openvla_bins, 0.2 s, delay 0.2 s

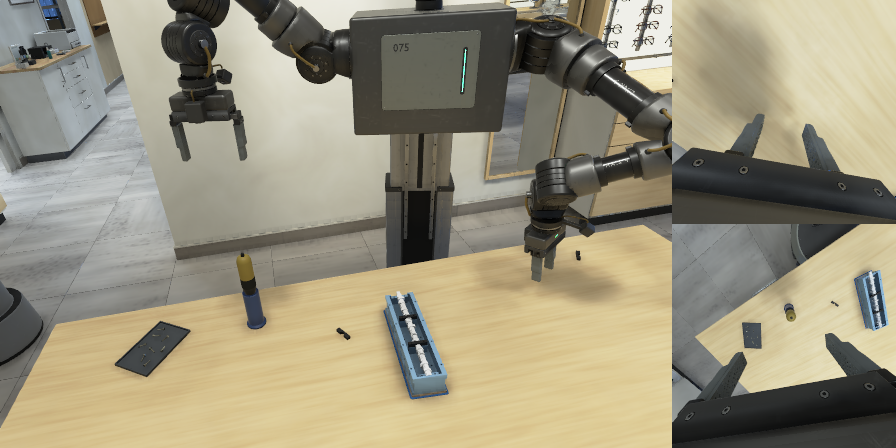R -246 -141 872, 7 86 51, 99 1 -14, 110. L 512 114 1072, 16 87 47, -73 42 -54, 54. Base. Camera 744, -7 -86 -51

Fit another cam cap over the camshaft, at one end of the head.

128 128 128 128 128 128 255 154 118 145 124 115 120 125 128 128 128
